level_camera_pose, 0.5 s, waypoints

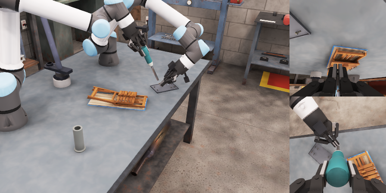R 9 477 1273, 54 84 -2, -45 27 -85, 34. L 123 665 1288, -68 73 -5, 9 1 -100, 2. Camera 772, 2 51 86, 100 -3 0
R502619568554584498455527415034 L531666572432573495509501400002

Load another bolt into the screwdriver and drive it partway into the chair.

R502619568554584498455527415000 L529660571432573495509501400000
